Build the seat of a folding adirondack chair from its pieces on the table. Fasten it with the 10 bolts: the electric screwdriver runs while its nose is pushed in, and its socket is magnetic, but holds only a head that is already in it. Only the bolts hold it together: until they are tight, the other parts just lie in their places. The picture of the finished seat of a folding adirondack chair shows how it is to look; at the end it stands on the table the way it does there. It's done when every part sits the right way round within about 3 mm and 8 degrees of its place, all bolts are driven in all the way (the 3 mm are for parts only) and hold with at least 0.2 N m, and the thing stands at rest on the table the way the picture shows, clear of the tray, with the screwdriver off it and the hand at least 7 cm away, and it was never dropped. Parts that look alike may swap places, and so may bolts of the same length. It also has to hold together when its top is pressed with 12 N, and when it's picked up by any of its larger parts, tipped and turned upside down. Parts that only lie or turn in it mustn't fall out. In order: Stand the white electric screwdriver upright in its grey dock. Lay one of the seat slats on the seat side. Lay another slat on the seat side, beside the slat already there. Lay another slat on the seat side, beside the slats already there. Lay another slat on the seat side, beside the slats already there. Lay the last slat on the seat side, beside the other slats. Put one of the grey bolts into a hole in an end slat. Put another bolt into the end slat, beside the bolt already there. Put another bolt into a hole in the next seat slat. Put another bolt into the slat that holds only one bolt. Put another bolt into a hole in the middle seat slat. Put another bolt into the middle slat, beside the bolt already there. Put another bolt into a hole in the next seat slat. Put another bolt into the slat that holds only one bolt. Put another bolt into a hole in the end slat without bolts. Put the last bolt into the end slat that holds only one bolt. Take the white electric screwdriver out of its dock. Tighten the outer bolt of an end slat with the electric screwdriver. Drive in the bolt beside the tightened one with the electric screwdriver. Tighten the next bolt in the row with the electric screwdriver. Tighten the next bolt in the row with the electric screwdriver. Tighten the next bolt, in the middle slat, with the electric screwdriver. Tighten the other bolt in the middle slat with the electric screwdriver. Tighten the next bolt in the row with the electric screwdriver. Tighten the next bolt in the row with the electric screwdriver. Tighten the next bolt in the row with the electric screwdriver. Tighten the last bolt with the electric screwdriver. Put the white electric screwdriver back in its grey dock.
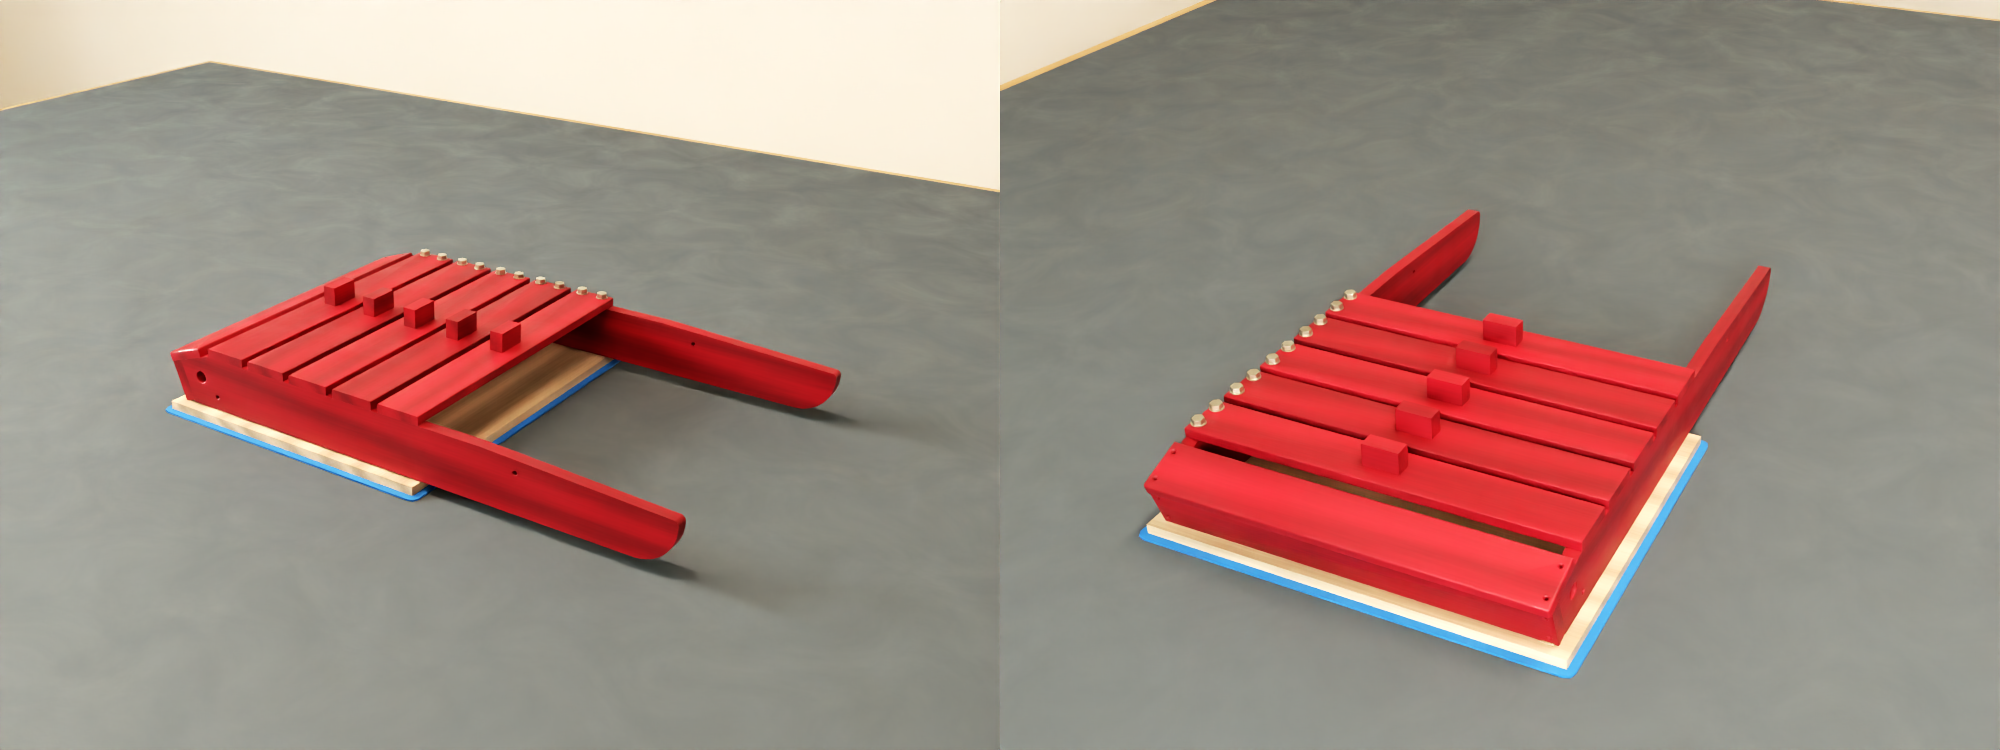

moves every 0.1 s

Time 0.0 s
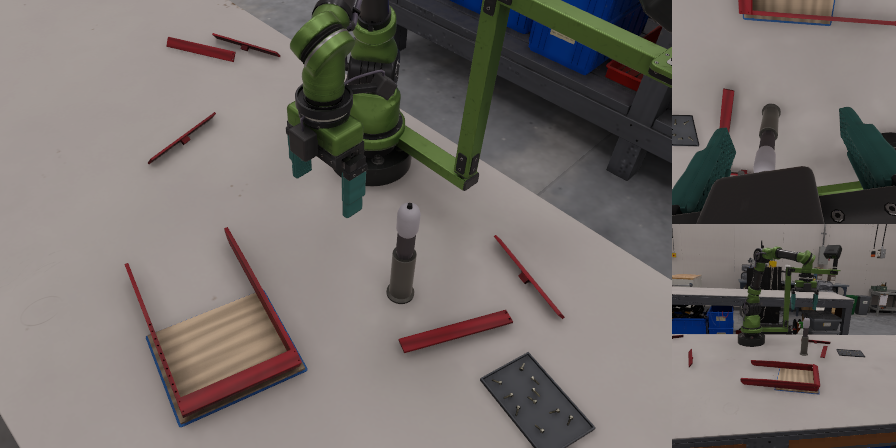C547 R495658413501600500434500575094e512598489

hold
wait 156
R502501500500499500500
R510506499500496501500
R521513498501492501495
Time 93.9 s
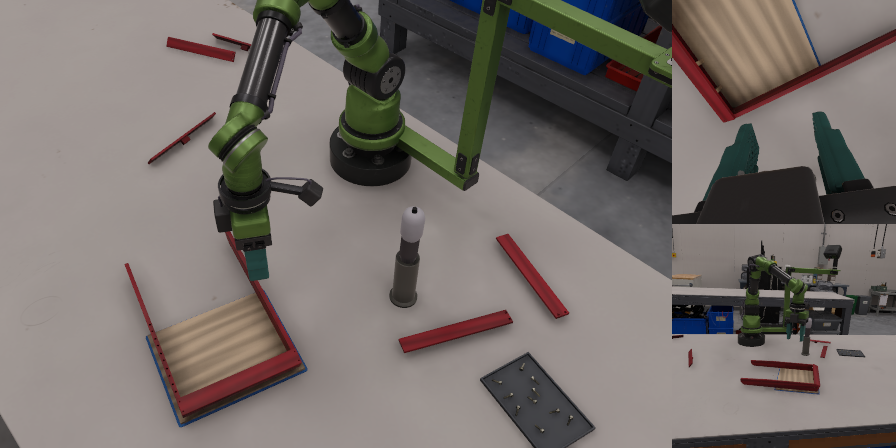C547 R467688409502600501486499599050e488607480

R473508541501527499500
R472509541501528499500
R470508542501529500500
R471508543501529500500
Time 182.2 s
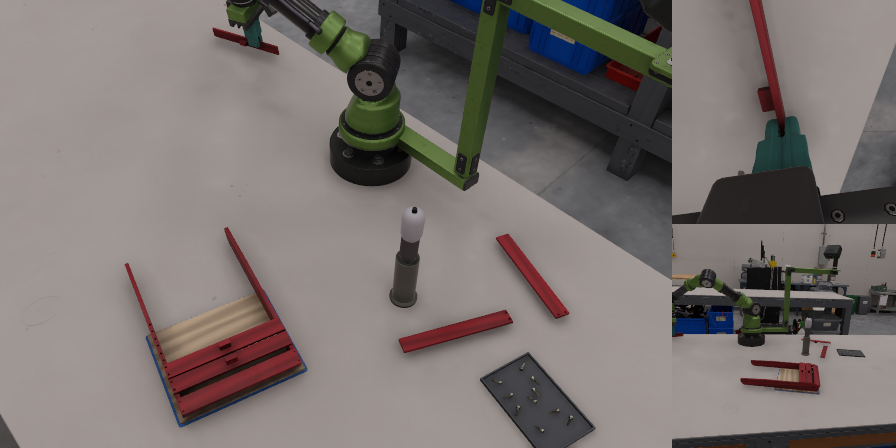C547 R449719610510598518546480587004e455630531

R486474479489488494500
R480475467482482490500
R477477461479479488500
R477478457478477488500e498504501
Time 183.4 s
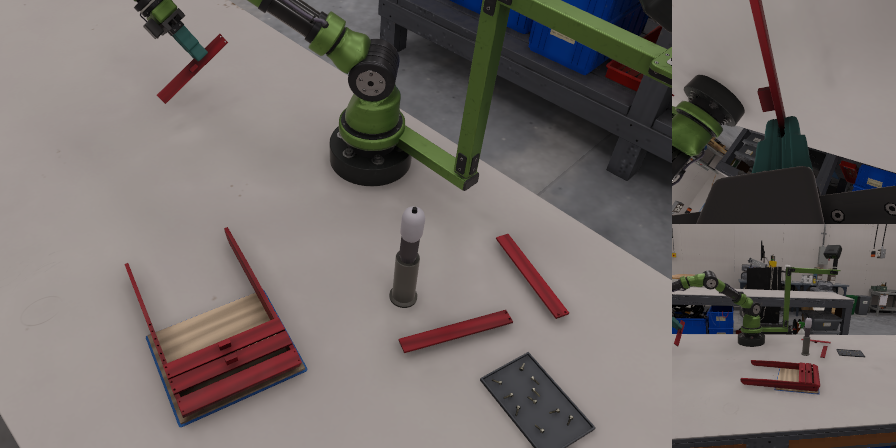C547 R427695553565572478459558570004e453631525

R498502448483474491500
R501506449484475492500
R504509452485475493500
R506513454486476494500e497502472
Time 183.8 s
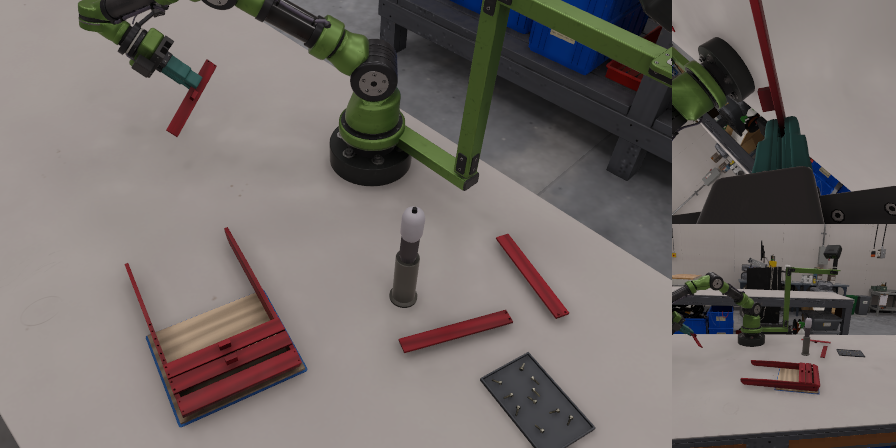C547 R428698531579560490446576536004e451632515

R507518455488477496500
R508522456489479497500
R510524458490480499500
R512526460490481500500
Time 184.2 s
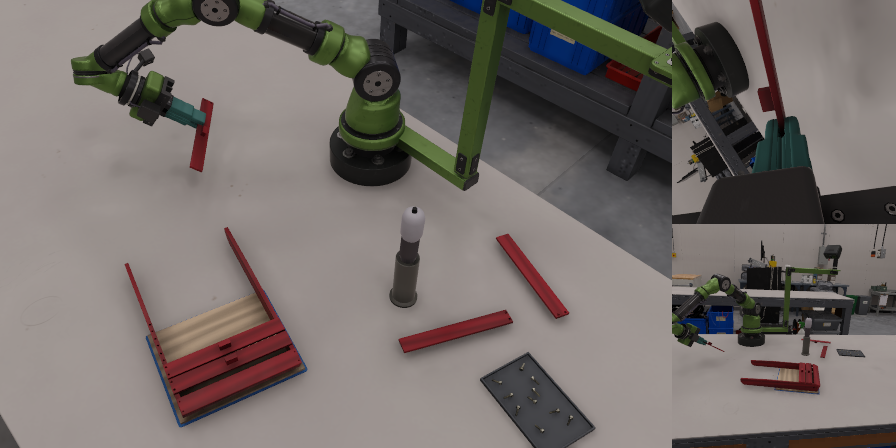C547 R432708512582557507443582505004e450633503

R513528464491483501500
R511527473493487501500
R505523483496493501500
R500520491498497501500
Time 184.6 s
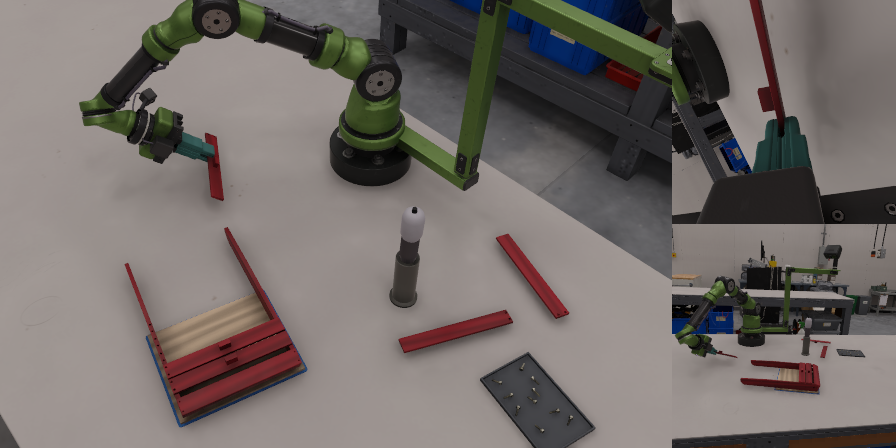C547 R436719502580559515443581488004e450634496

R498518497
R499514500
hold
hold
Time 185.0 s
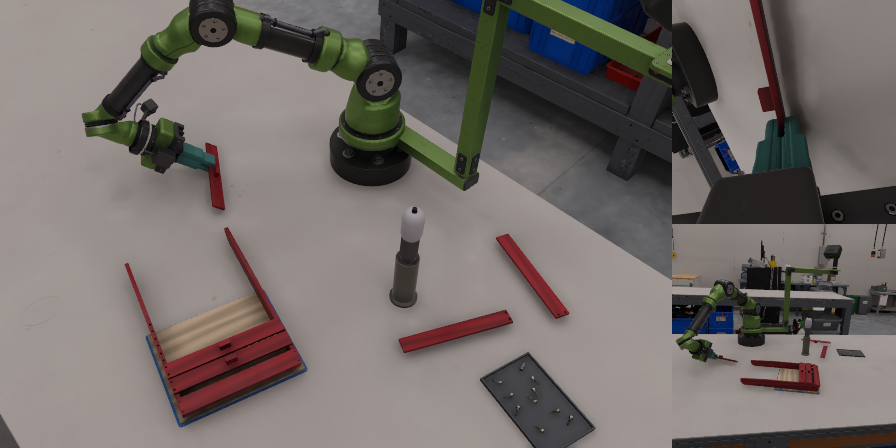C547 R436723502579559515442581488004e448638496

hold
R500500500
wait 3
R500500500500500500515
R501500500500500500510
R501499500
R501499500
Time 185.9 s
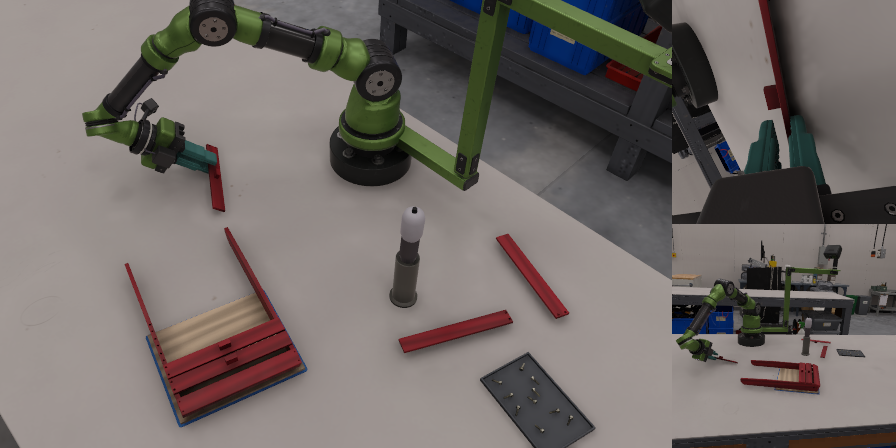C547 R436723502579559515442581488018e449638496

R501499500
R499500500
R496500499
R492500498
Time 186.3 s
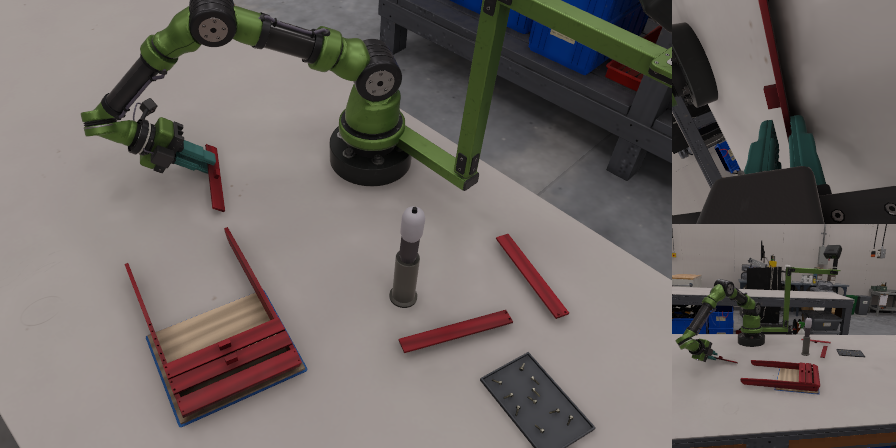C547 R435723501579559515442581488014e448638496

R488499497
R487495497
R488490497501501501500
R493489498506502505500
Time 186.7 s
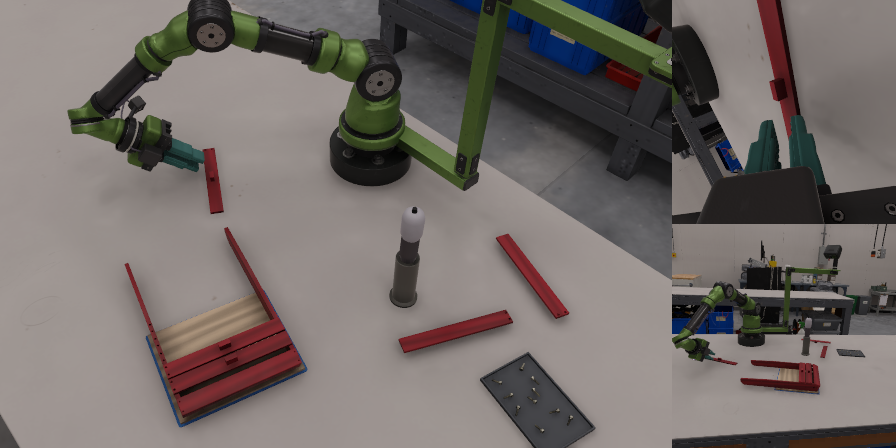C547 R430720500578560516441580490014e447640496

R499490498511504509506
R504492498516508515500
R506495498518512520511e524469483
R506497497517515522500
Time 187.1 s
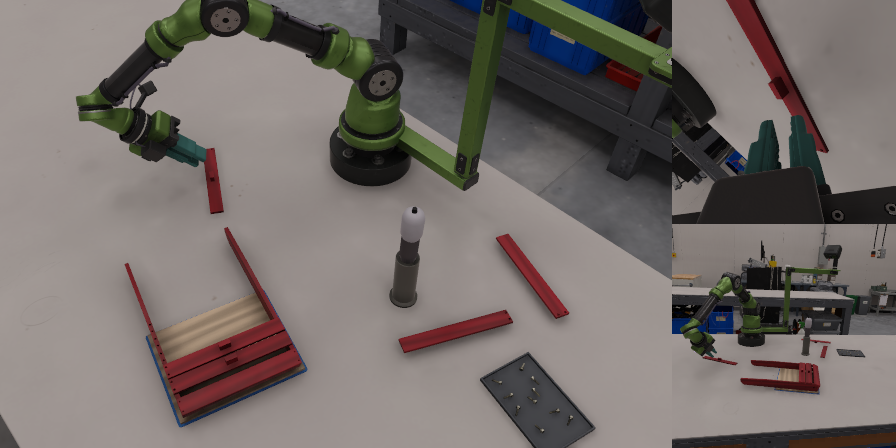C547 R431717499565573521424563516018e455630490

R506498496515518522516
R506498496513520522500
R505498495511521522505
R505498495508523522500
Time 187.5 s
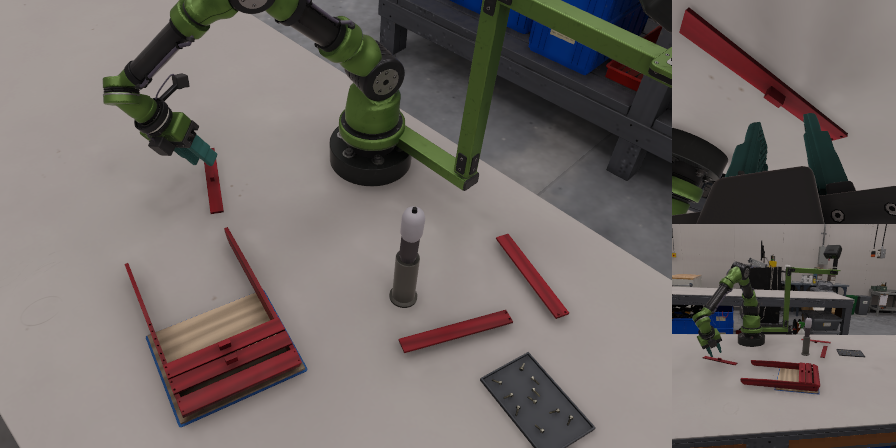C547 R434717497545587519419531550035e467618487

R505499496506524521503
R504498496504525520500
R504497495502526519500
R504497495500527518500
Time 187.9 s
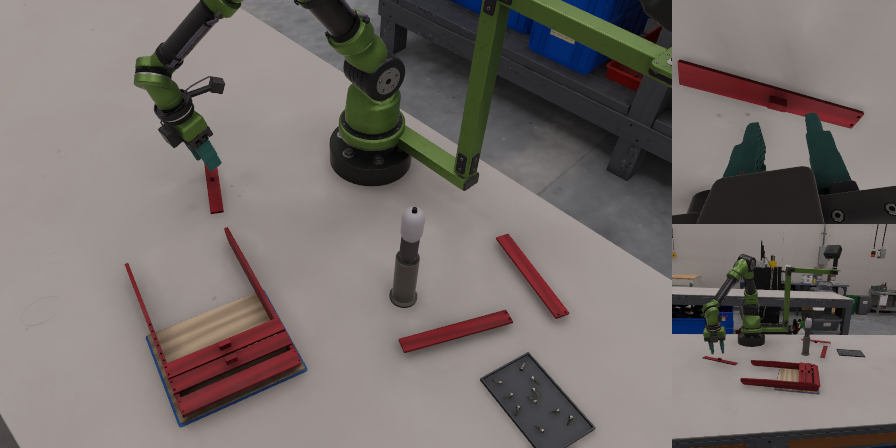C547 R436716495523597511439506579038e479609488

R504498495498527517500
R504498495497527515500
R503498496497525513500
R502498498497519510500
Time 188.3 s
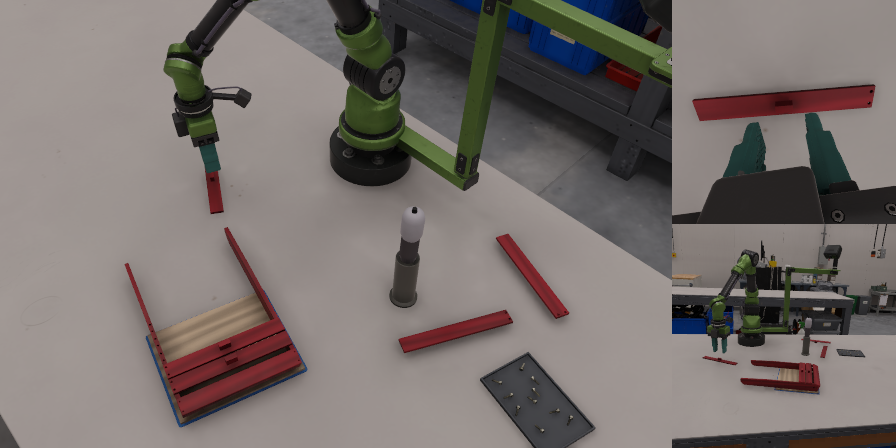C547 R437715493504600502472499596038e489603491

R502499499498513506500
R501499499499507503500
hold
hold
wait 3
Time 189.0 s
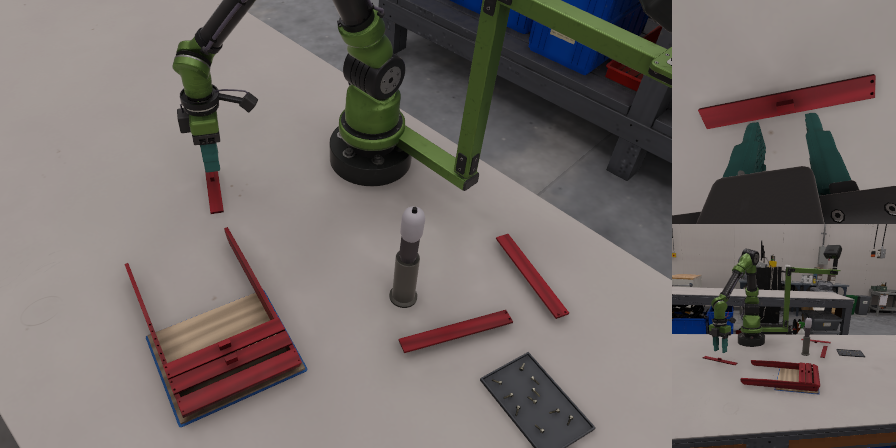C547 R438714493500600500481500598038e492601493

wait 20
R500501500500500500495
R498508501500499500500
R497516501500498500494
R497518500
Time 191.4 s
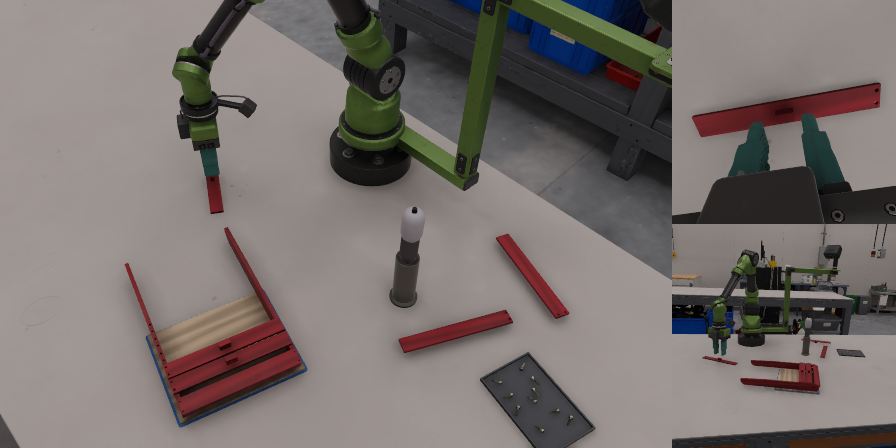C547 R437719493500600500479500598032e489603491

R499516500
R499514501
R499513501
R499509500
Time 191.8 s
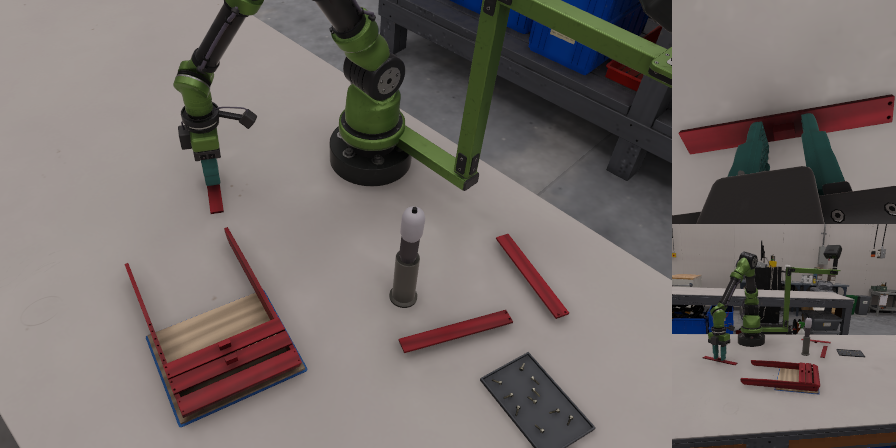C547 R436725494500600500479500598032e484605489

hold
R500500500
R500499500500500500468
hold
R500500500
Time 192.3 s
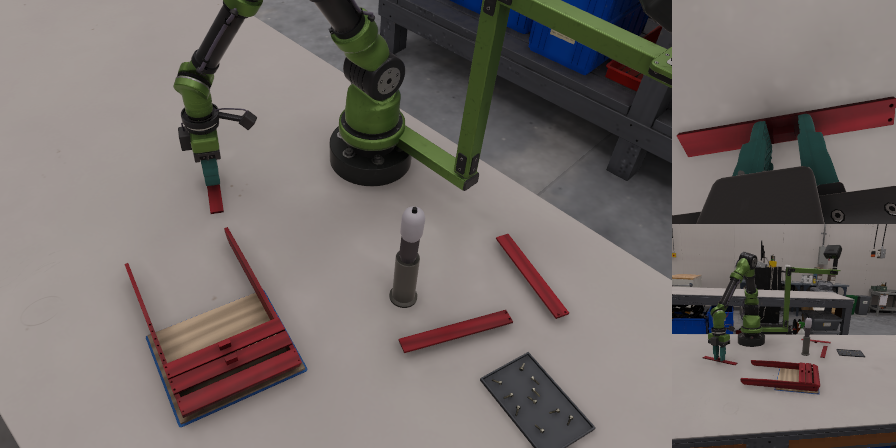C547 R436725494500600500479500598019e483606489

hold
hold
hold
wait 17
R501493499
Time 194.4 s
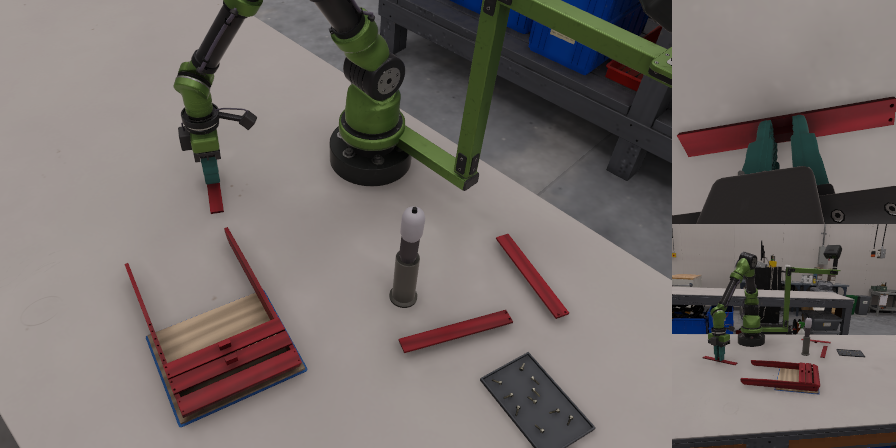C547 R436725494500600500479500598017e483606489

R502482498
R503473489500494500500
R505469477500485500500
R506468467501479499500
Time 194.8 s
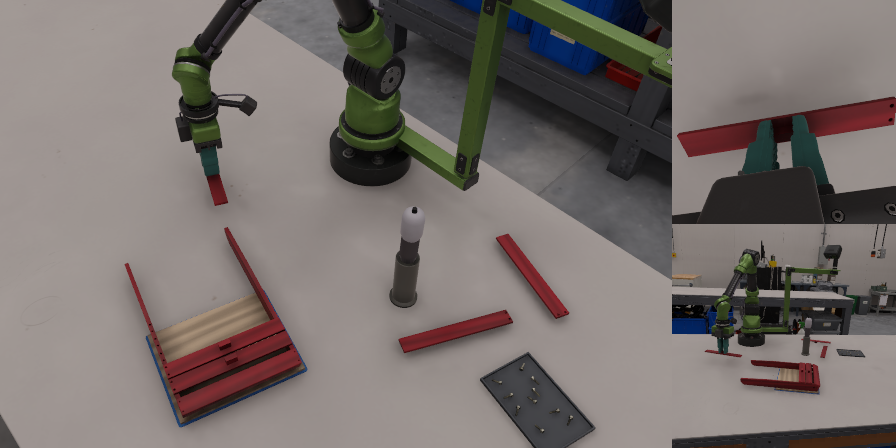C547 R438713487500600500465500594017e492601492

R507470462501477499500
R506480456501474499500
R506492450501472499500
R508495448501471499500
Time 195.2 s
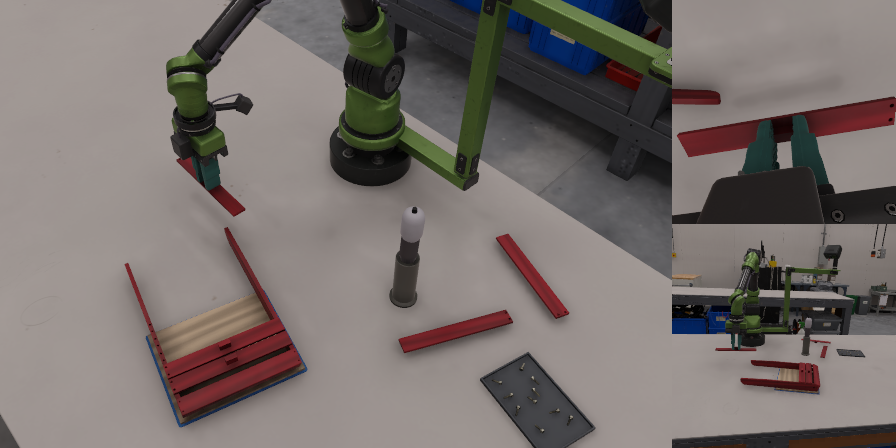C547 R441706467501600503431499573017e497600490

R509492448500472500500
R509490449500472500500
R510490449500472499500
R509492449500473499500e499508480
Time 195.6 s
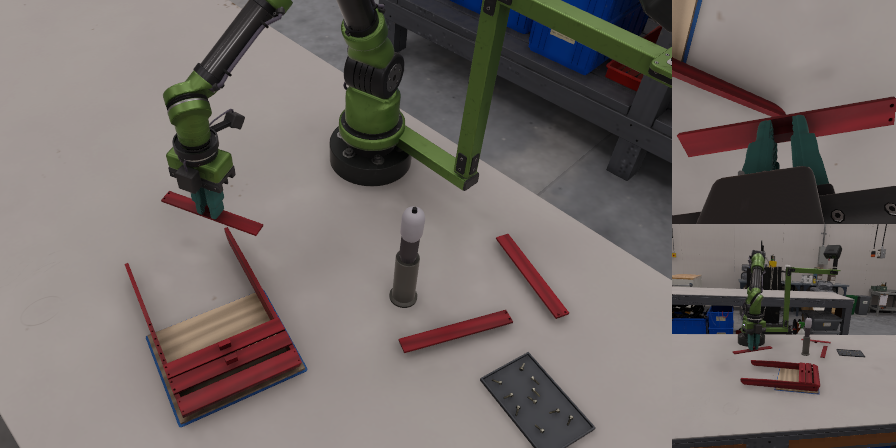C547 R445702445500600503407499538017e497602484

R507495448499473500500
R506498449499473500500
R507500449499473499500
R507502448499474499500
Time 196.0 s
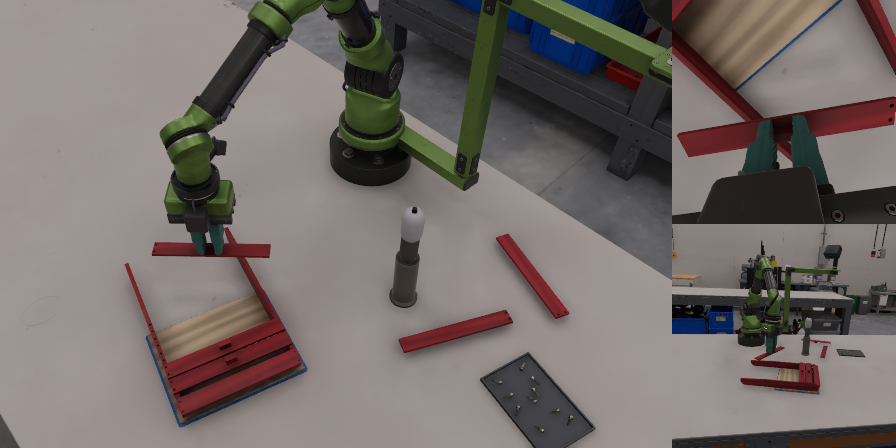C547 R448701422500600503400500498017e495607474

R507505447499475500500
R507509448498476500500
R508512449498477500500
R507515459498481500500
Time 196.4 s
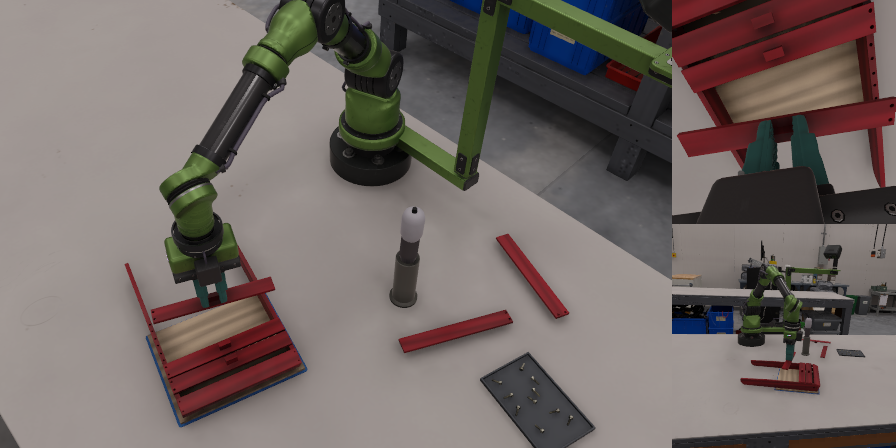C547 R451705400500600501407500463017e490617462

R506517472498487500500
R502518485499493500500
R500519494499497500500
R499514499
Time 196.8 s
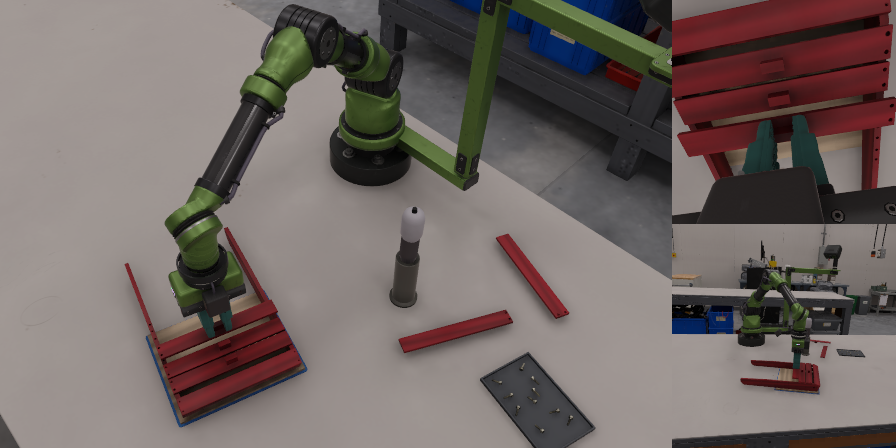C547 R452713395500600500411500454017e488624456

R499506501
hold
hold
hold
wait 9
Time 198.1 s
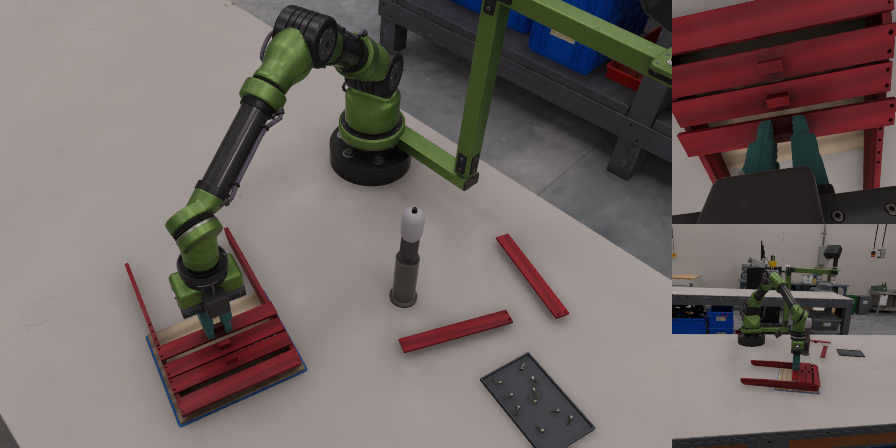C547 R452714395500600499411499455017e488624456

R500502501
R500504502
R500504502
R499503501
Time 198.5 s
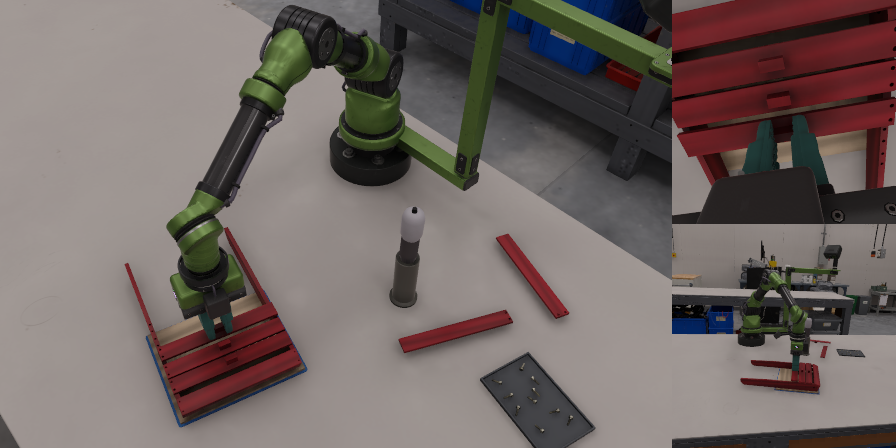C547 R452715396500600499411500455017e488624456

R500503500
R501502500
hold
R500501500
hold
